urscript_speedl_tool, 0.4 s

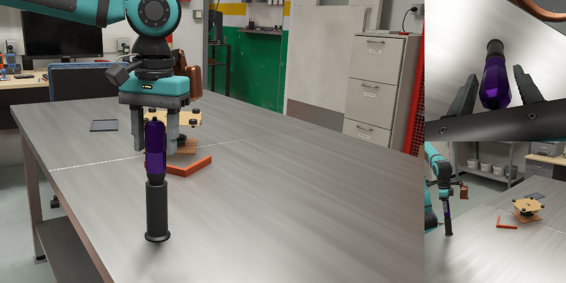R -95 221 693, 0 100 0, -94 0 34, 52. Base. Camera 398, 1 29 96, 100 -2 0

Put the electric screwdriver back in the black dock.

speedl(in_tool([-0.001, 0.004, -0.100, 0.00, 0.00, 0.00]), a=5)
rq_move(134)
set_base([0.000, 0.000, 0.000])
